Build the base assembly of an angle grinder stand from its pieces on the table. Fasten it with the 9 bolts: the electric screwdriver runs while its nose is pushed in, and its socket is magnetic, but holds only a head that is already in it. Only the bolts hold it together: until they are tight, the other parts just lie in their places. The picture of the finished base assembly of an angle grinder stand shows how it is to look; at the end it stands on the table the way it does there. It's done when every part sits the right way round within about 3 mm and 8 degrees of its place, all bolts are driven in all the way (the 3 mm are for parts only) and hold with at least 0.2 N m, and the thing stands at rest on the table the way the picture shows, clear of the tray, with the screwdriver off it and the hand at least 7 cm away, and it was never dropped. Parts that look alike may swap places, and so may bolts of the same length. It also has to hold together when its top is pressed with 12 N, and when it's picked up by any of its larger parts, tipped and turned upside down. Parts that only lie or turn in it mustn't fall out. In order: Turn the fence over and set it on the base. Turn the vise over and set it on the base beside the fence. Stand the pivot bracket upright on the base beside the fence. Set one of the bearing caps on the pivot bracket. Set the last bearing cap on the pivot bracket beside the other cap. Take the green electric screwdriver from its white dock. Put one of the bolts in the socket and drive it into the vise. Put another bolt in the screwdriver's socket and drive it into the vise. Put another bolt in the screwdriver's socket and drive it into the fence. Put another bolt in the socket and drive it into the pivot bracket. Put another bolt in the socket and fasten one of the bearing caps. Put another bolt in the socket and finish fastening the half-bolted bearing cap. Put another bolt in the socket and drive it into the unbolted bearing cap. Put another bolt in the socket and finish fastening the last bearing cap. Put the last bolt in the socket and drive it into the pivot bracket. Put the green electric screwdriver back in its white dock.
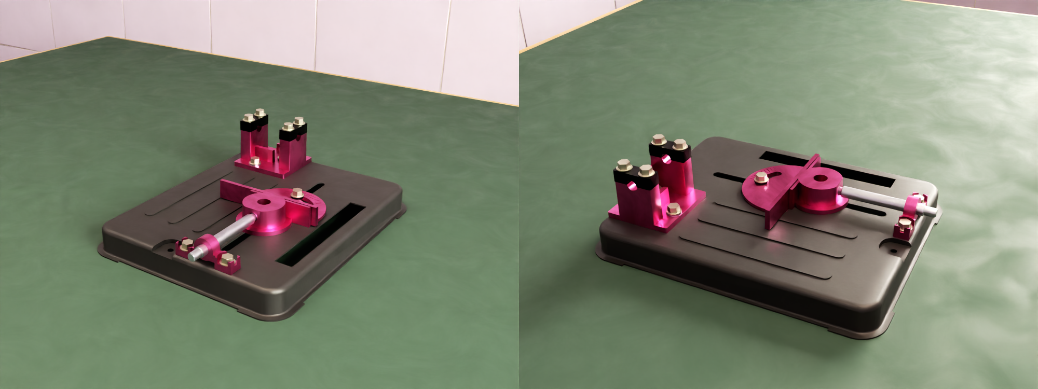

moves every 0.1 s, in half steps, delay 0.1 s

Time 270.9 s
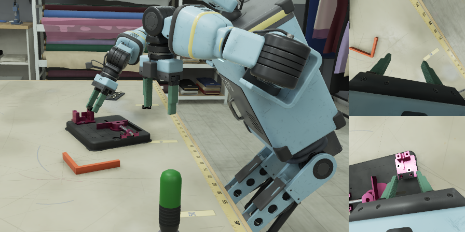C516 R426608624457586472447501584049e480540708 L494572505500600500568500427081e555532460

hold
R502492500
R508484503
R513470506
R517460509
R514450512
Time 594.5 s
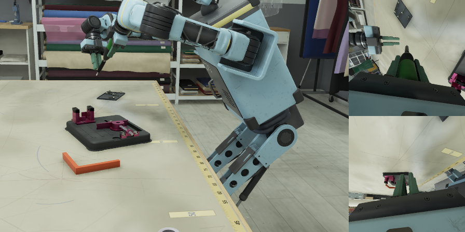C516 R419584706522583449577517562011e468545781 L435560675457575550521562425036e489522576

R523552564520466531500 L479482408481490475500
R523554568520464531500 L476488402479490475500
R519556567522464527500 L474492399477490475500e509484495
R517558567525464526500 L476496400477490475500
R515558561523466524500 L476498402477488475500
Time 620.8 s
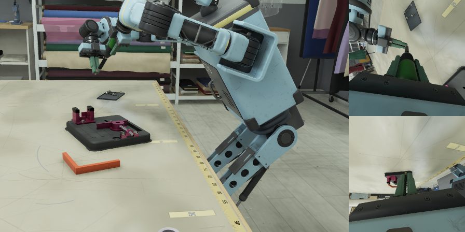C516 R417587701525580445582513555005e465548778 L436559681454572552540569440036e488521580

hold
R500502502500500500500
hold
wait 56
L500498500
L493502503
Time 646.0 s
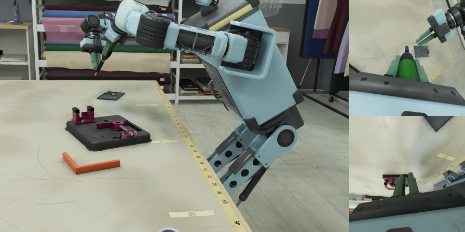C516 R417584713522585452576516563011e468546782 L433561679457577548545472585036e484530581

R530542585525470522500 L487494419477498480500
R532544585527466520500 L487492411475500478500
R532544583528464518500 L485496405473500476500
R525538580528466518500 L484490401471500476500
R519538580528466516500 L486492403471500476500
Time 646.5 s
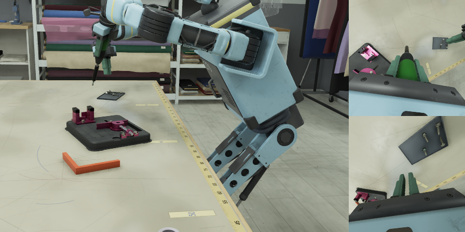C516 R425595735515597479551510586011e477546793 L429560655475593528540483590036e487525578

R523542582528464514500 L487490407473500478500
R526544583529466510500 L489492411473500478500
R524544574527470508500 L491496422475500478500
R517546561523474507500 L491506436478500483500
R512546542516482504500 L490520456485500490500
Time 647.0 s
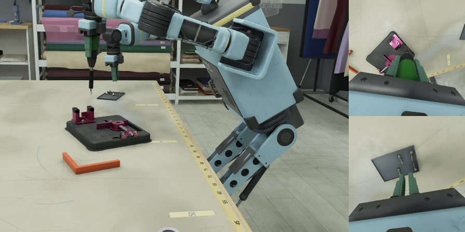C516 R431607757506600508522491597011e486547802 L426559632496600505538497592036e487521581

R508542525508490501500 L492526473491498495500
R504532513504496501500 L496524487
R501520506 L499516496498500500500
R502510502
hold
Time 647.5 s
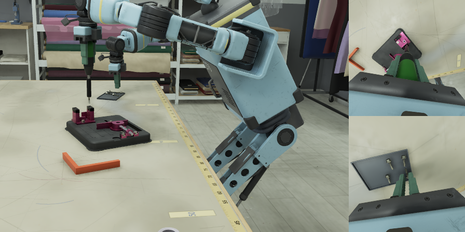C516 R433616762503599514515485598011e489550804 L424565626500600499537501593036e486523581

hold
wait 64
L500502502
L502508502
L502510500
L500510500
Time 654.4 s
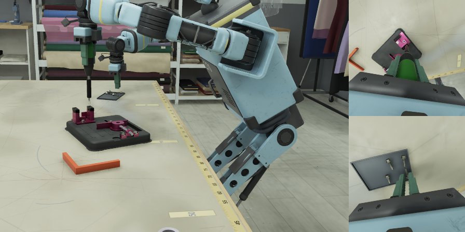C516 R433616762503599514515485598011e489550804 L425566627500600499537501593036e486523581

L500508500
hold
L500498500
L500498502
L500500502
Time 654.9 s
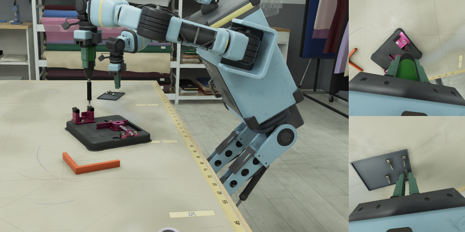C516 R433616762503599514515485598011e489550804 L425568627500600499537501593036e486524581

L502500500
L502500498
hold
L500500498
L498500498
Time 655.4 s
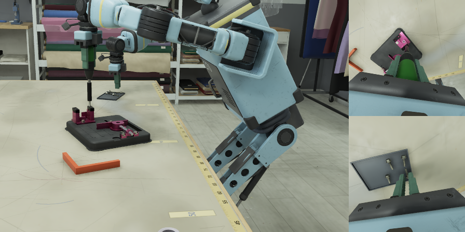C516 R433616762503599514515485598011e489550804 L425568627500600499537501593036e486525581

L498500500
L498500502
L500500502
L502500502
L502502500
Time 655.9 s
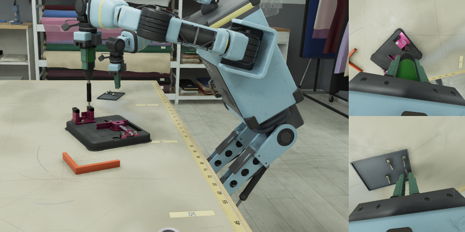C516 R433616762503599514515485598011e489550804 L424569627500600499537501593036e486525581

L500506498
L500510498
L500510500
L500510500
L500510500
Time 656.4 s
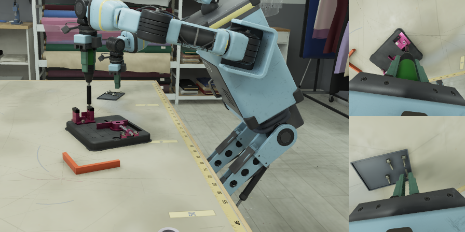C516 R433616762503599514515485598011e489550804 L424572627500600499537501593036e486526580

L500498500
hold
hold
hold
hold
hold
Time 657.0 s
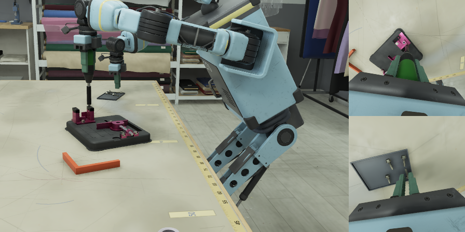C516 R433616762503599514515485598011e489550804 L424572627500600499537501593036e486526580

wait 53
L502494500
L502496500
hold
L500500500
L500502500
hold
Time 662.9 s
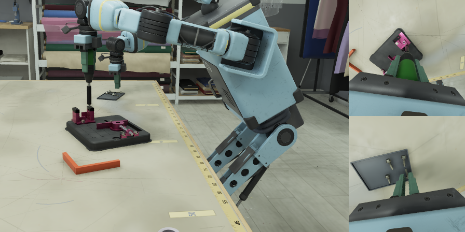C516 R433616762503599514515485598011e489550804 L424572627500600499537501593036e486526580

hold
L500500502
L502500502
hold
L502500498
L503500496
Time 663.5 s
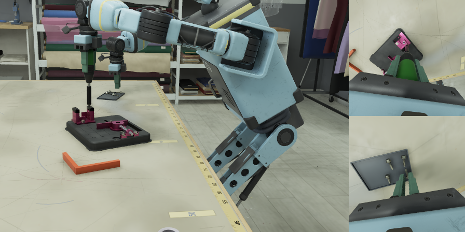C516 R433616762503599514515485598011e489550804 L425572627499600499537502593036e486526580

L501500496
L498500498
L498498502
hold
hold
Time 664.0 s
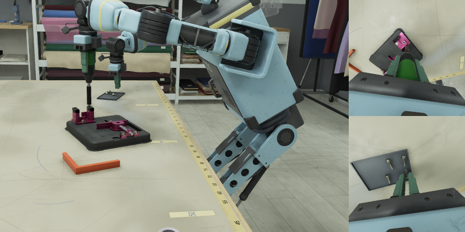C516 R433616762503599514515485598011e489550804 L424572626500600500537500593036e486527580

L502500500
L502504500
L502506500
L500498500500500500500
hold
